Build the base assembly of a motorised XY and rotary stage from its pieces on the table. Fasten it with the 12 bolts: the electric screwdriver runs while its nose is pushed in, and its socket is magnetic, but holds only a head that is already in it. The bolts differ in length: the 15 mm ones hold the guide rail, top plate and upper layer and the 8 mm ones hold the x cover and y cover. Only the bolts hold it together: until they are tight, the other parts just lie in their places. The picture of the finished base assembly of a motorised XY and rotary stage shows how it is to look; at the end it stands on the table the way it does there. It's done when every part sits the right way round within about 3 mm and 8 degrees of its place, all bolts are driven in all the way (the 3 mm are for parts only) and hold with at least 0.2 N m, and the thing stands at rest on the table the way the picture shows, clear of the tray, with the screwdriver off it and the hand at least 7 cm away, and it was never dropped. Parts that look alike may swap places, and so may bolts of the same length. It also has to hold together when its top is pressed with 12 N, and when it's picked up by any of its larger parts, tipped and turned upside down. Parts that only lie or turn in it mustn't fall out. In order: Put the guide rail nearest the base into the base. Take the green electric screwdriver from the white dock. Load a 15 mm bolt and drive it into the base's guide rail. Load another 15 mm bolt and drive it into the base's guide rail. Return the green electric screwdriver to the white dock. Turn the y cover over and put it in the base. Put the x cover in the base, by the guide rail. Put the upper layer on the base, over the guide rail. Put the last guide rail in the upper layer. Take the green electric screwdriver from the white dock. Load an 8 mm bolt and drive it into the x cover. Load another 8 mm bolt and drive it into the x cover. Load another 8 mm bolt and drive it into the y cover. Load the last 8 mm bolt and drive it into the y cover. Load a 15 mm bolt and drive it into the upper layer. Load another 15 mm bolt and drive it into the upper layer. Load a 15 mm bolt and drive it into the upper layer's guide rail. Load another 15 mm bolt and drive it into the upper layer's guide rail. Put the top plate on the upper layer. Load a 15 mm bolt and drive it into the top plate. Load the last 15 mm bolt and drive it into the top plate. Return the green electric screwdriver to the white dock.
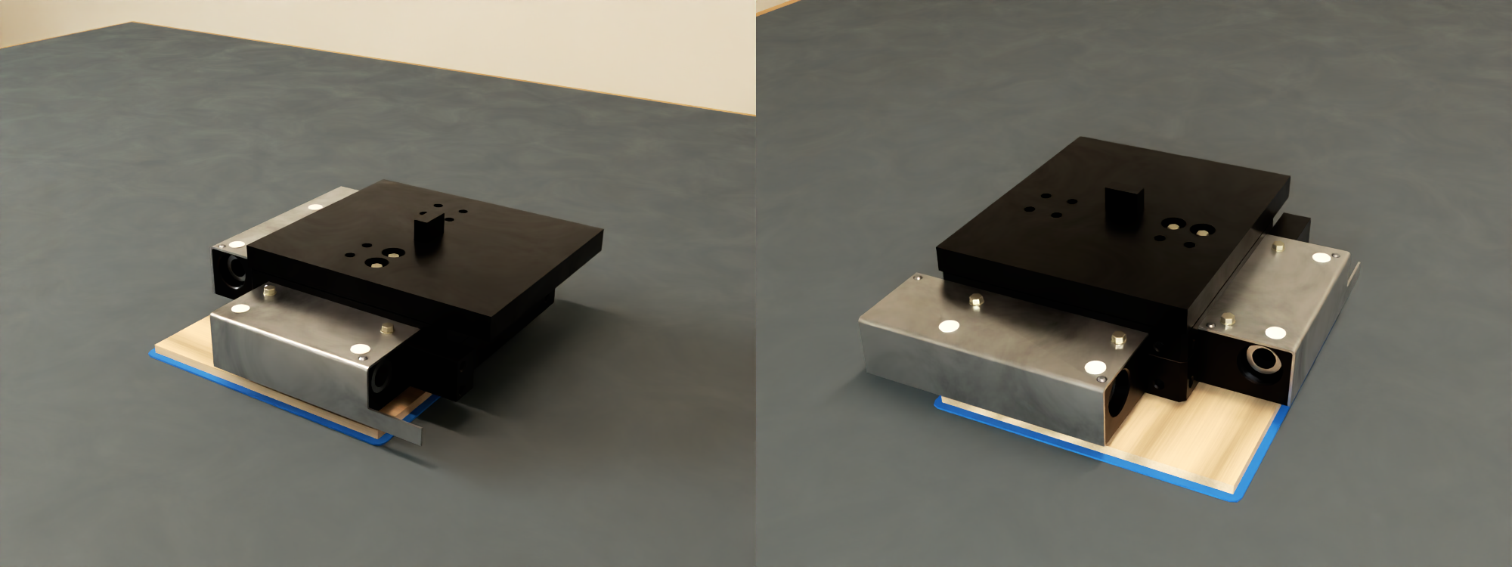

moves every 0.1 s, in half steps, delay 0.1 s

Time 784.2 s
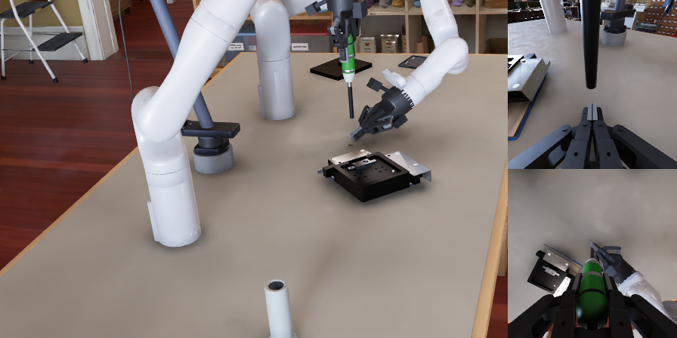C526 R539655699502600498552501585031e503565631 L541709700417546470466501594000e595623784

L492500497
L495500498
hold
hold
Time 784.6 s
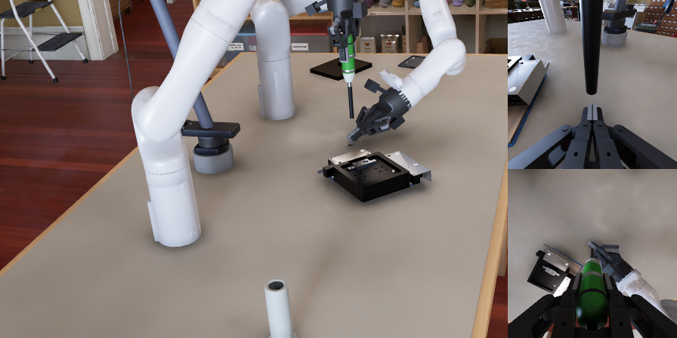C526 R539655699502600498552501585031e503565631 L539709699417546470466501594000e595623784

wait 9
R500496500 L500498500
R500490500 L500492500502500499500
R500478500 L501480502501500497500
R499466498500502500500 L503474501503500492500
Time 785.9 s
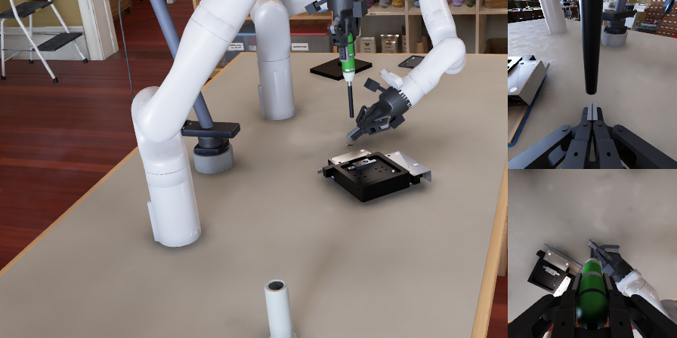C526 R539654699502600498552501585031e503565631 L539708699417547470466500594000e595622784

R497454493 L505474502506500483500
R494446479500506500500 L509478501509500473514
R488444462502512499500 L512484504512500463510
R482452441502518499500 L515490505516500458500
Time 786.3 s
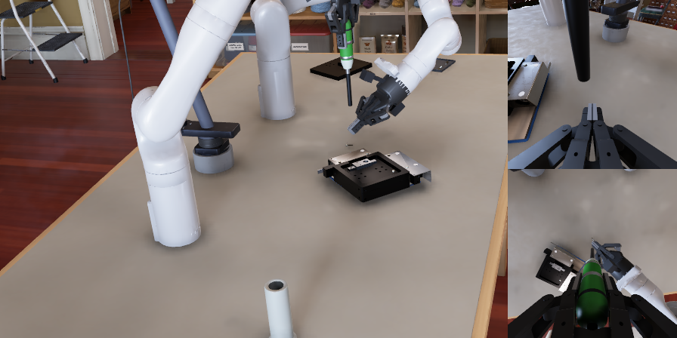C526 R538643695502600498556500583031e498560628 L541703700427563473466500594008e589603782

R474464420500520500500 L515494507517500455500
R469474407501522502500 L515494507515500456500
R466482400501522502500 L515492507515500456500
R465486398501524502500e428460429 L515492505517500455500
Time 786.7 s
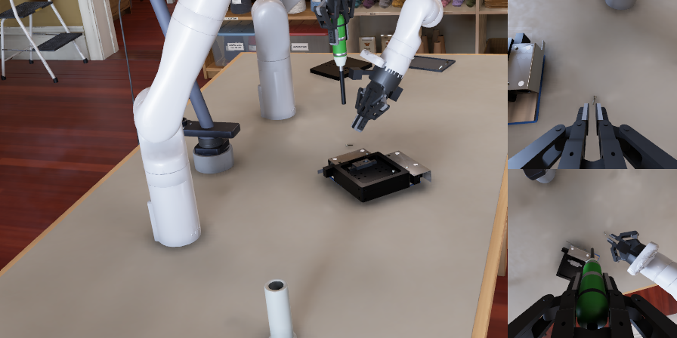C526 R532638680502600499567500575031e489553617 L543702701447583481466500594010e580585774

R463490398501524502500 L515494507516500453500
R463488398501524502500 L515494507515500454500
R461488397499524503500 L517492506515500456500
R461486397498524501500 L515492505514500458500
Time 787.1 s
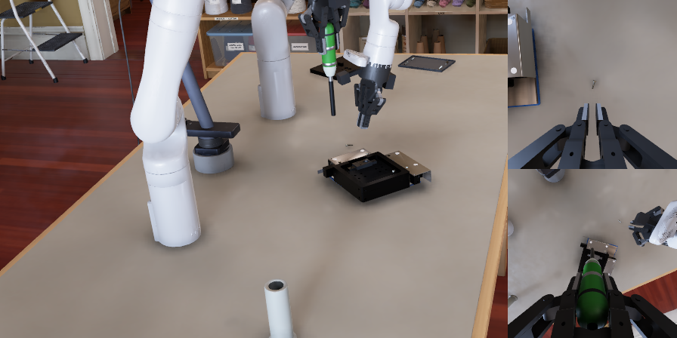C526 R524636656501600499580500560031e467543603 L547701702480598493466500594010e557560756

R459488398500524500500 L512498504512500463500
R462488399500524500500 L508506503509500473500
R463490396501524502500 L504512500507500485500
R466490395499524503500 L501512502503500492500
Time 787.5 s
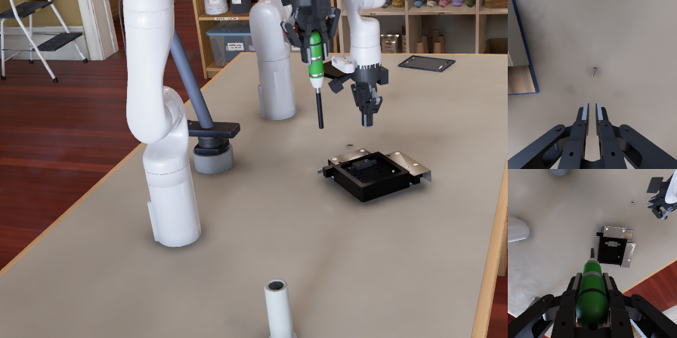C526 R517634637501600499588499548031e449540603 L549701703498600499466500594010e546554745

R468490394499524503500 L500510500
R470496398499522503500
R470504404501522502500
R474512420500520500500
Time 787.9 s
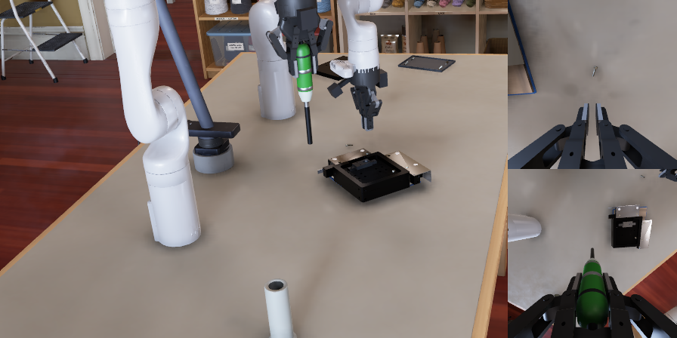C526 R509633614500600500595500531031e432539611 L549703703500600500466500594010e544554741

R480516441498516501500
R488516464498510501500
R497508482
R500502494
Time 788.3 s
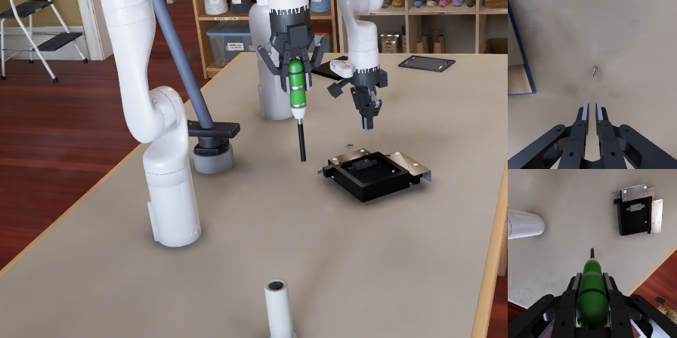C526 R506636605500600500597500523031e430539613 L549703703500600500466500594010e544554741

hold
hold
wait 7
L500498500
L498490501501504497500
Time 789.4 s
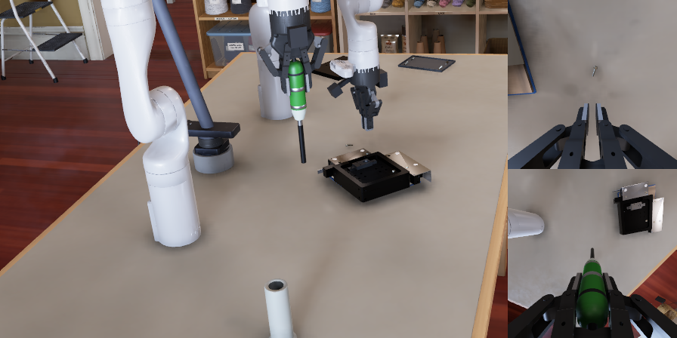C526 R506636605500600500597500523031e430539613 L549703703500600500466500594010e544554741

L491474499501508491500
L483460496501514485500
L475452490502518476500
L473460491505522473500
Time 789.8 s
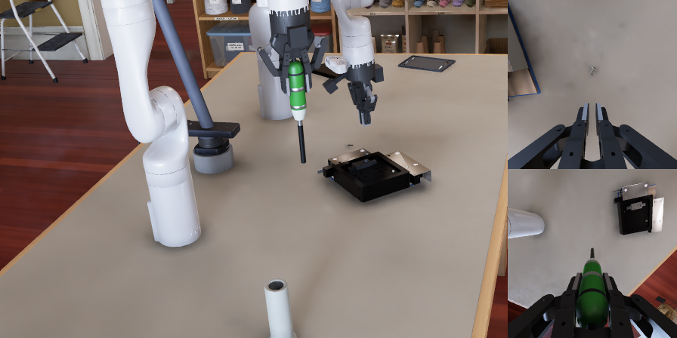C526 R506637605500600500597500523031e430539613 L547697702508600500473502596010e532549742

L471486492504520477500
L477510496506516481500e447498450
L477520496504514483500
L481522494503512486500
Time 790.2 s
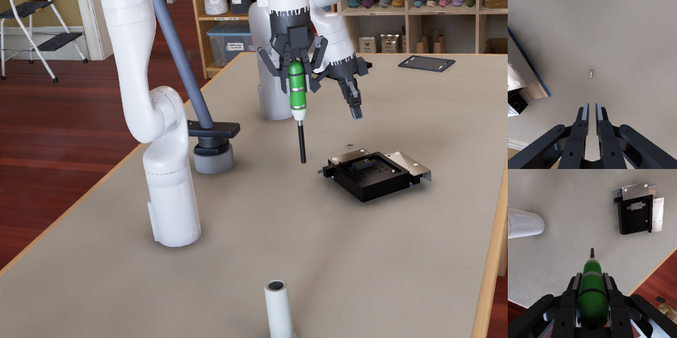C526 R506636605500600500597500523031e430539613 L541695701524597501486502599010e520547733

L483528496504510488500
L486534497504508488500
L489536498503508490500
L493536498
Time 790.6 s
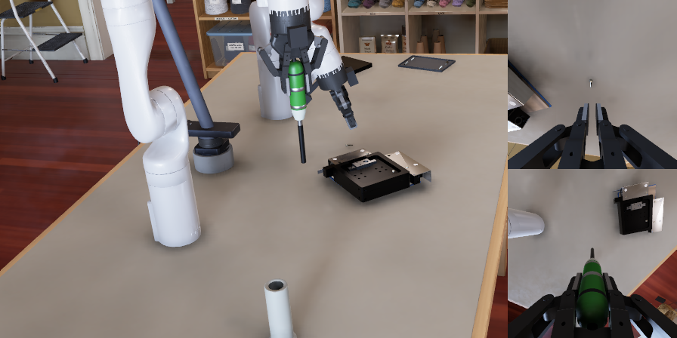C526 R506637605500600500597500523031e430539613 L538700700531595502493500600010e516550723

L496532500501502497500
L498526501e482520458
L500518500
L502510499
